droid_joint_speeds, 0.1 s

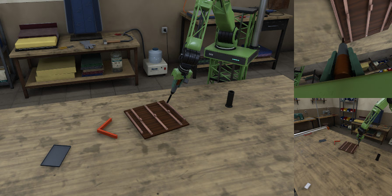R joints -6 46 106 -36 39 154, 826 -10 162, -6 -38 -92, 88 -45 13, 30. Torso joints 700. Base. Camera 2020 679 874, -69 -53 -50, -60 80 -1

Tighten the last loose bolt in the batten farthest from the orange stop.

[-0.02, -0.06, -0.03, 0.02, 0.10, -0.04, 0.81, 0.000, 0.000, 0.000, 0.00]
